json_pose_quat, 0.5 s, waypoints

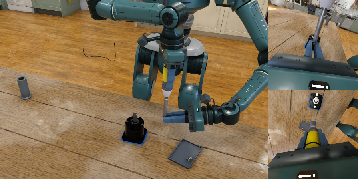R 455 107 256, -1 0 -100, -86 -50 0, 34. L 454 115 107, 25 -95 -20, -97 -26 0, 9. Base. Camera 1140 262 676, -78 -31 -55, -37 93 1
{"right": {"position": [0.455, 0.107, 0.256], "rotation": [0.001, 0.867, -0.498, -0.003], "gripper": 0.034}, "left": {"position": [0.454, 0.115, 0.107], "rotation": [0.385, 0.616, -0.471, 0.500], "gripper": 0.009}, "base": [0.000, 0.000, 0.000]}

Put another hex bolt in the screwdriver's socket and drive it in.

{"right": {"position": [0.456, 0.107, 0.257], "rotation": [-0.003, 0.867, -0.498, -0.001], "gripper": 0.022}, "left": {"position": [0.451, 0.120, 0.107], "rotation": [0.386, 0.615, -0.471, 0.500], "gripper": 0.016}}
